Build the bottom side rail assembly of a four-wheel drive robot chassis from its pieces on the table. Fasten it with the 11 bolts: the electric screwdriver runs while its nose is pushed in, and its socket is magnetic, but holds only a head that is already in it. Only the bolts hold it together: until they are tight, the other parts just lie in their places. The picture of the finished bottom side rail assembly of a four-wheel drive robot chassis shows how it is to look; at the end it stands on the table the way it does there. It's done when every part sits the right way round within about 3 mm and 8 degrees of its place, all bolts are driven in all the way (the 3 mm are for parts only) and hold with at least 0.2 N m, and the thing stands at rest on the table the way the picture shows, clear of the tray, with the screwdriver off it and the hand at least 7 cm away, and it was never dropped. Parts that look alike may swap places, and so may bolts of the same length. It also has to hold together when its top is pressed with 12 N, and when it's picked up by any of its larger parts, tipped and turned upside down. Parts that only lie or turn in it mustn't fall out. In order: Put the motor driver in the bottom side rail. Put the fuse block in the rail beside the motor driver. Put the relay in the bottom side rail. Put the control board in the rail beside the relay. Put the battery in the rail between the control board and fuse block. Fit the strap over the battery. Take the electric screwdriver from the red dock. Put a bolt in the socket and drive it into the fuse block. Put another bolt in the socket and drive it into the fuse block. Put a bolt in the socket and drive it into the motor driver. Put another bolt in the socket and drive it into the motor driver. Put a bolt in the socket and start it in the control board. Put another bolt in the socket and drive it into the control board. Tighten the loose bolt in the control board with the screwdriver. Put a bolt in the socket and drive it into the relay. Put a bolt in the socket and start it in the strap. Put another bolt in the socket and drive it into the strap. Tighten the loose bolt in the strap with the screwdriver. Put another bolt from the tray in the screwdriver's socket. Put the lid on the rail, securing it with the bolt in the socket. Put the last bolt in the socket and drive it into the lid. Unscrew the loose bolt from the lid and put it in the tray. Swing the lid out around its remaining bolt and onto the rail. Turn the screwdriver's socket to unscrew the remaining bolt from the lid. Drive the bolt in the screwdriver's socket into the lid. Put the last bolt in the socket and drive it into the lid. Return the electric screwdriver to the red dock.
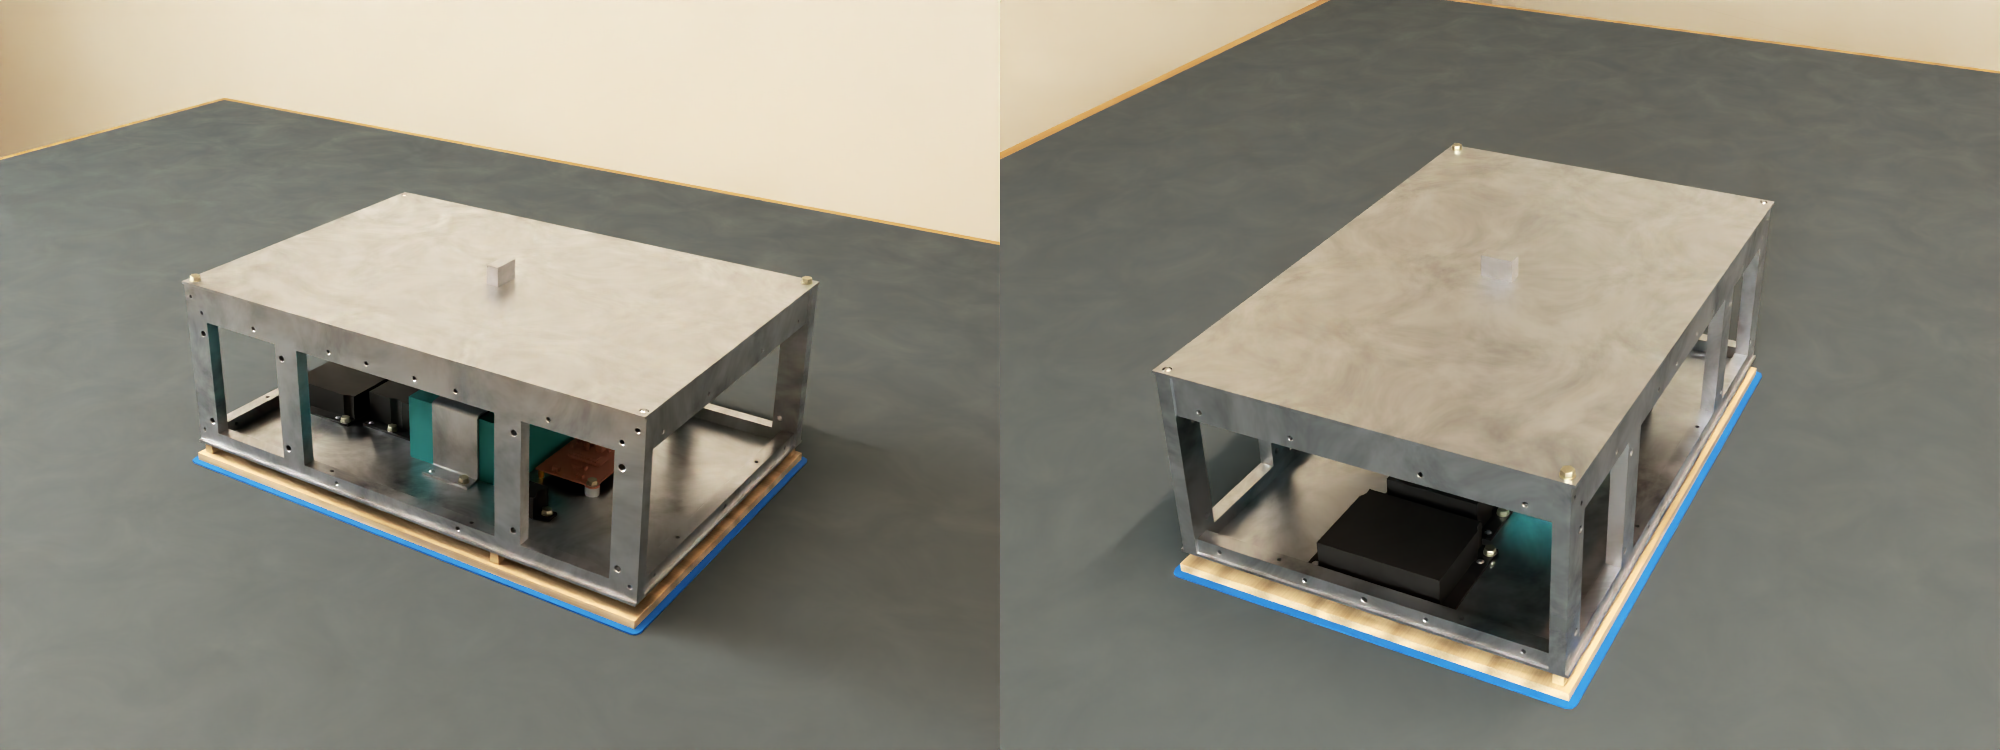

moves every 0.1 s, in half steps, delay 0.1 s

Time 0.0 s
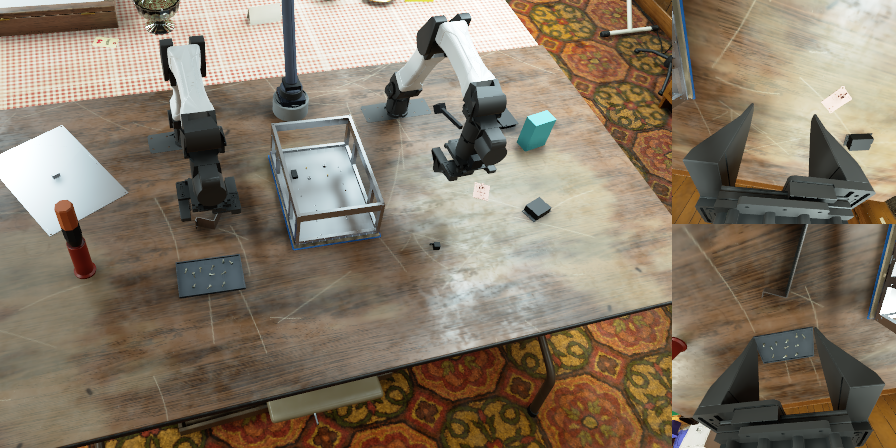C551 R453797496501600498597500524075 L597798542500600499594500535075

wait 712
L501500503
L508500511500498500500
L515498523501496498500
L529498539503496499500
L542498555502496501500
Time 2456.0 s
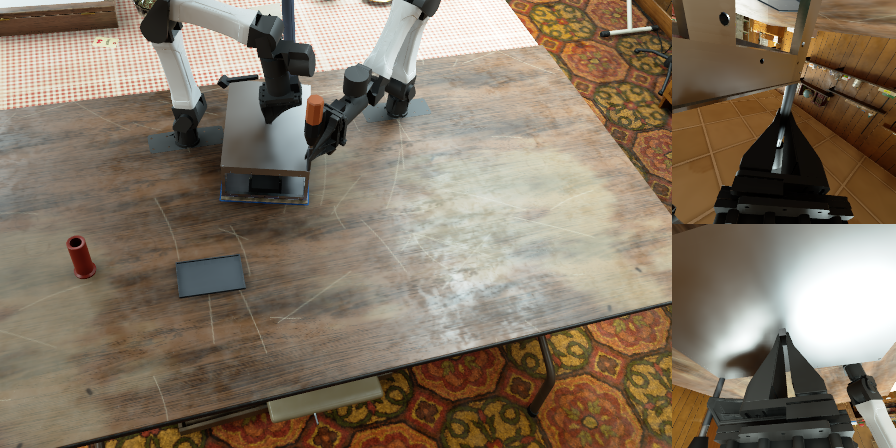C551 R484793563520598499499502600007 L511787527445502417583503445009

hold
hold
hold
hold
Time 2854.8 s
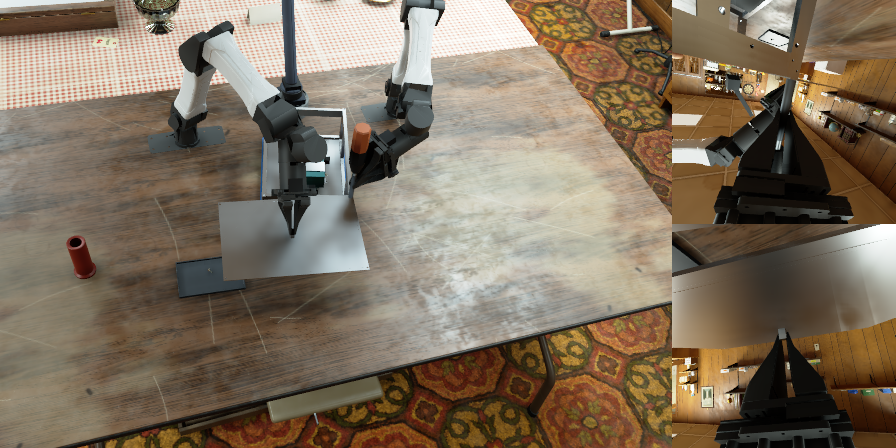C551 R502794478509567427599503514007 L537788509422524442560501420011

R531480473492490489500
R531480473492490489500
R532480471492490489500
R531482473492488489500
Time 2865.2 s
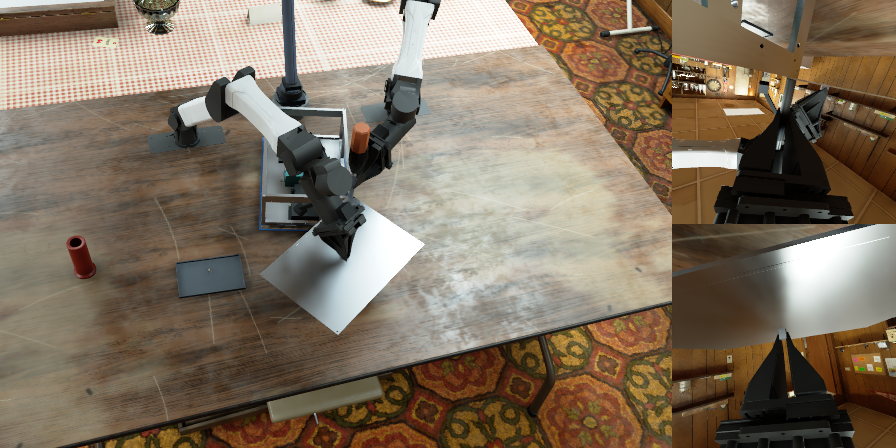C551 R531794464555568451565502576007 L537788510440524424578501438010

hold
hold
hold
hold
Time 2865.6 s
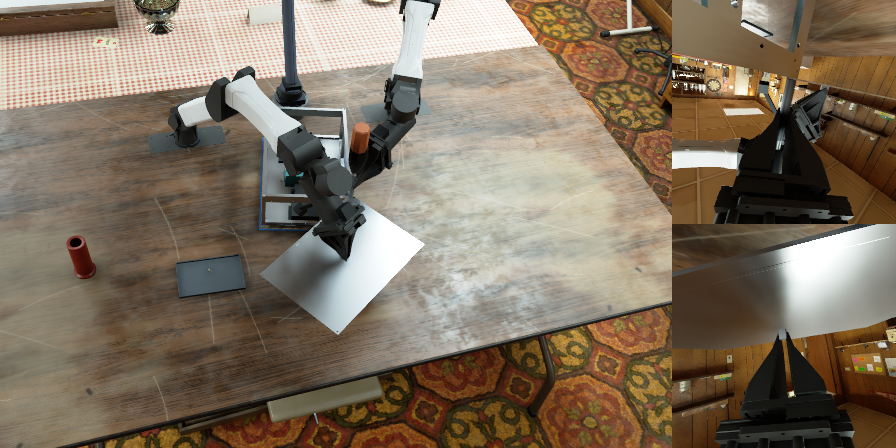C551 R531794464555568451565502576007 L537788510440524424578501438010

hold
hold
hold
hold
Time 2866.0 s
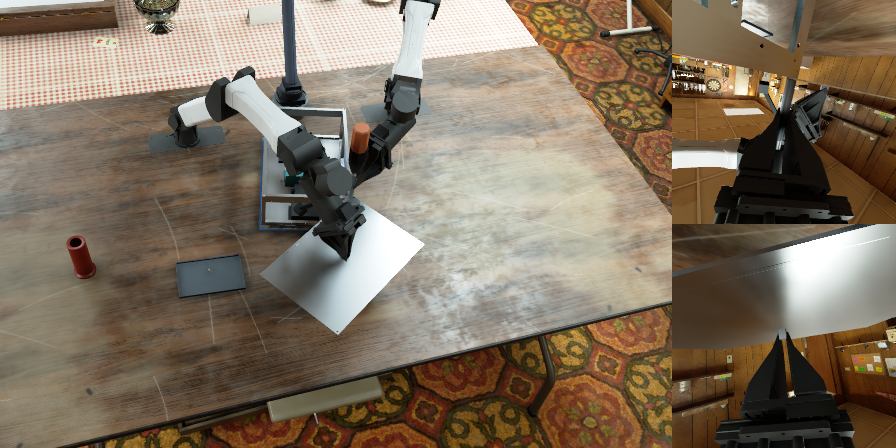C551 R531794464555568451565502576007 L537788510440524424578501438010

hold
hold
hold
hold
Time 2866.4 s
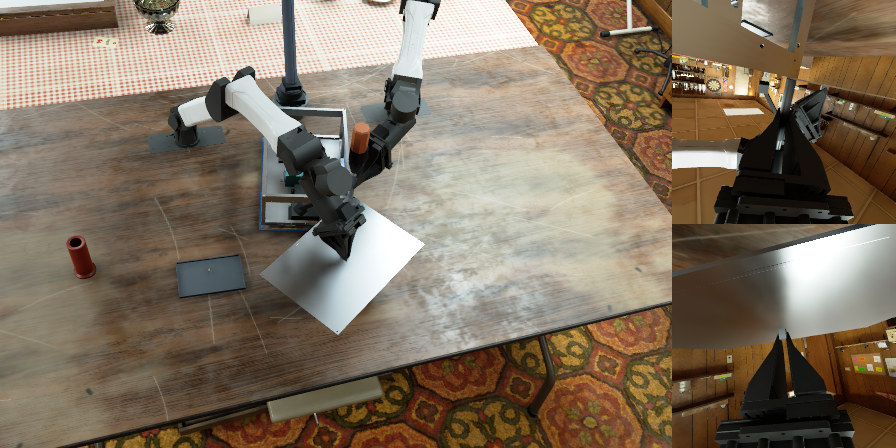C551 R531794464555568451565502576007 L537788510440524424578501438010

hold
hold
hold
hold
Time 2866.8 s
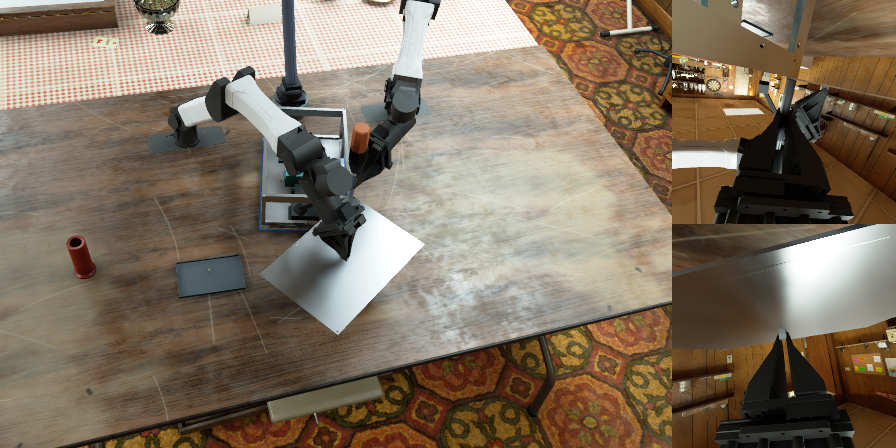C551 R531794464555568451565502576007 L537788510440524424578501438010

hold
hold
hold
hold
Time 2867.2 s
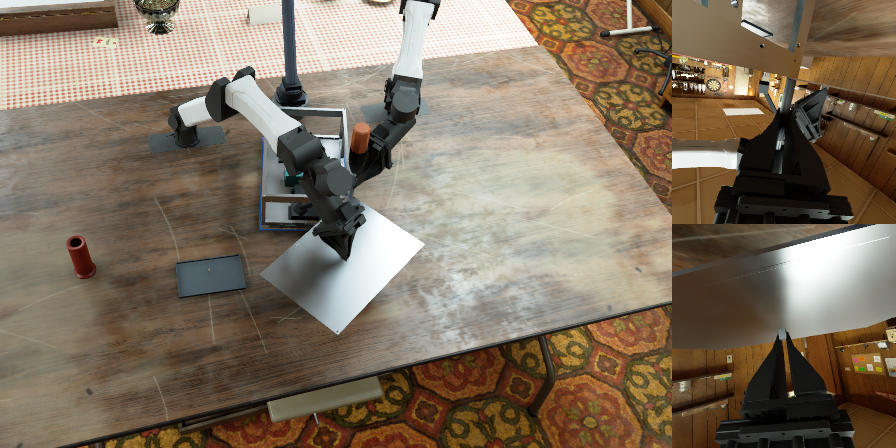C551 R531794464555568451565502576007 L537788510440524424578501438010

hold
hold
hold
hold
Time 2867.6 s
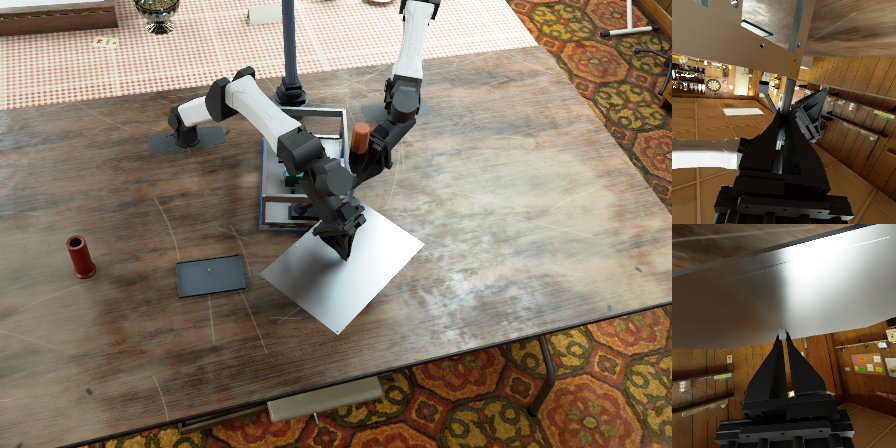C551 R531794464555568451565502576007 L537788510440524424579501438010

hold
hold
L499494497497500501500
hold
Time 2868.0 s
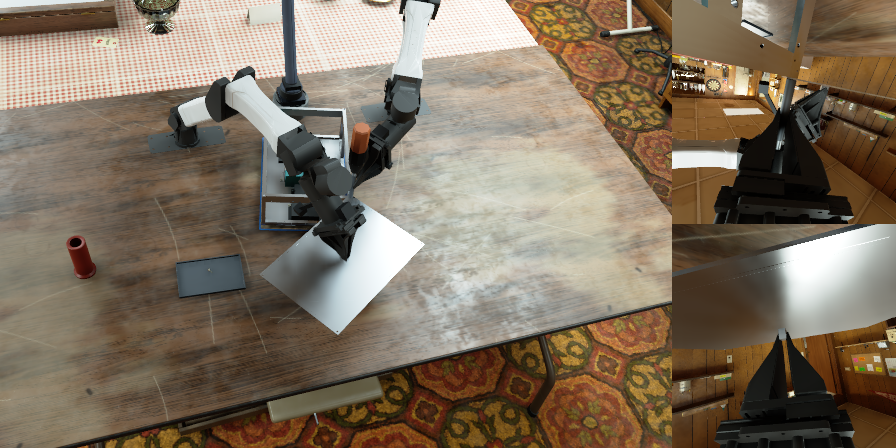C551 R531794464555568451565503576007 L537788510440524424579501438010

hold
hold
hold
hold
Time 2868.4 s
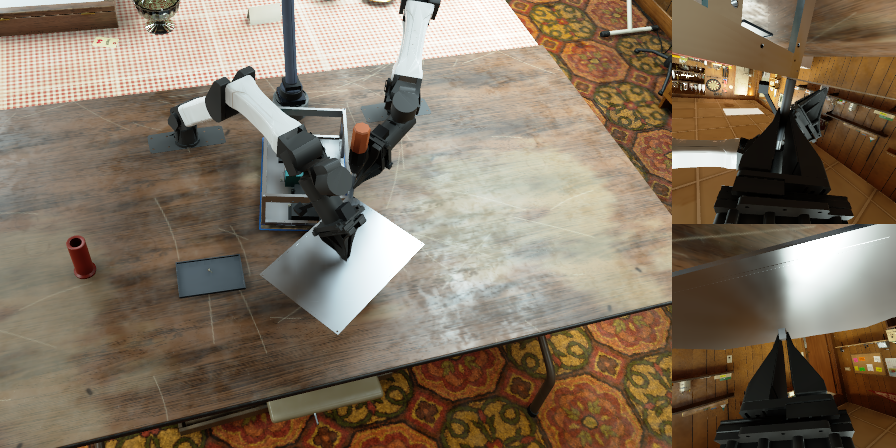C551 R531794464555568451565503576007 L537788510440524424579501438010

hold
L499496497497500501515
L499496497497500501507
hold
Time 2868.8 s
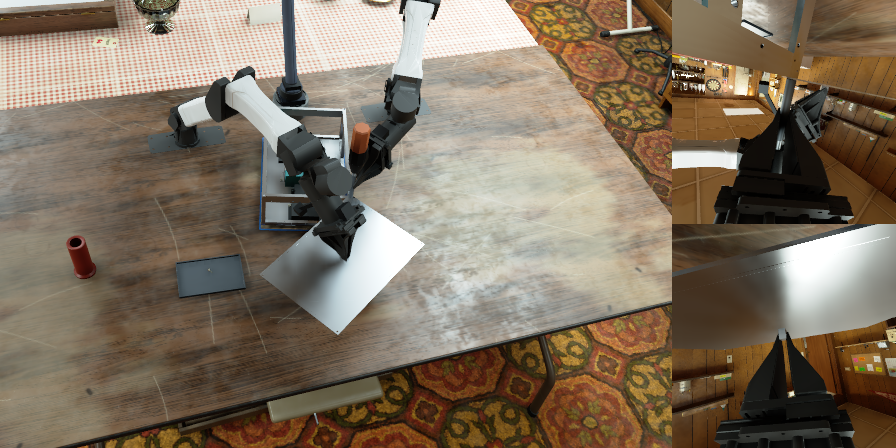C551 R531794464555568451565503576007 L537788510440524424579501438010

L498496499
hold
hold
L499498497497502501500
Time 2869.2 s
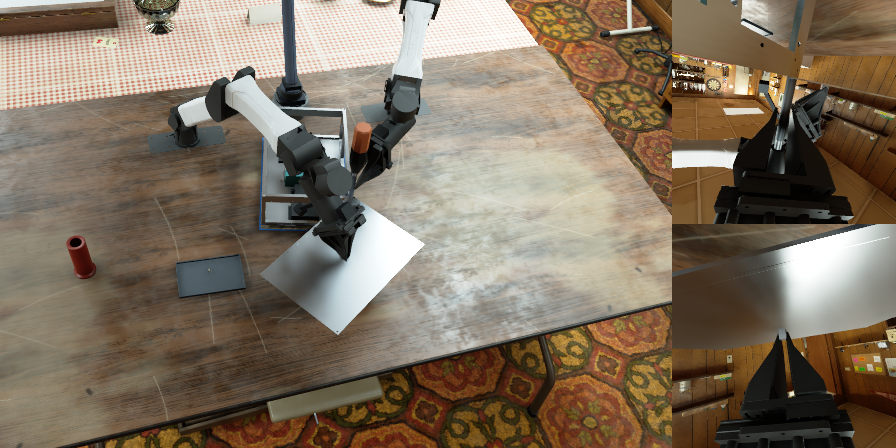C551 R531794464555568451565503576007 L537788510440524424578501438017

L498498499498508499500
L497500501498518499500
L498500499498528499500
L498500499499534497500
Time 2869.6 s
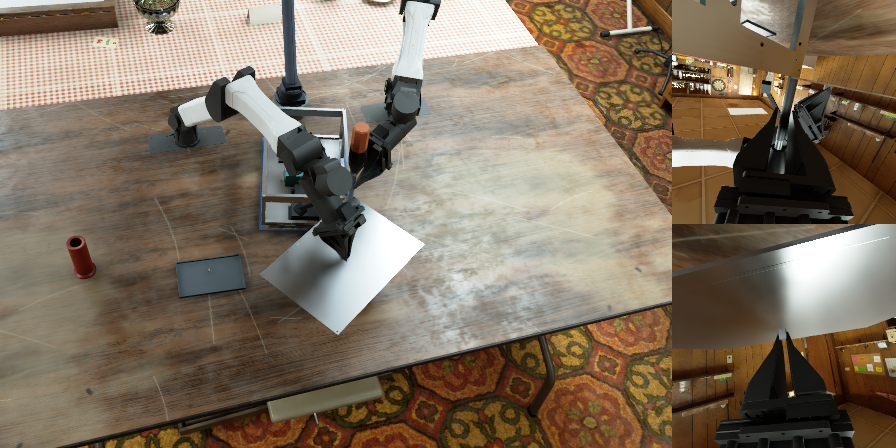C551 R531794464555568451565503576007 L536788510436524427575500434018

L497502501499536497500
L497504501501536498500
L497504501501536498500
L497504501500532496500
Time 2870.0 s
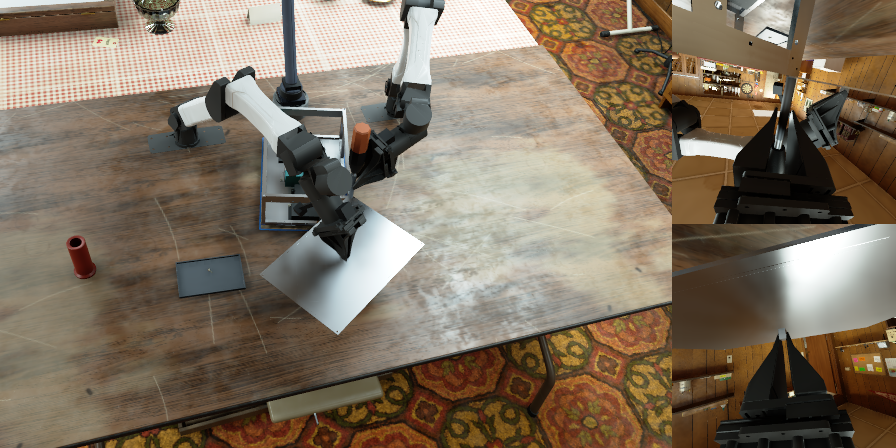C551 R531794464555568451565503576007 L537788509421523443559500419018

L498506504500526496500
L499504502501518498500
hold
L499502502500504500500
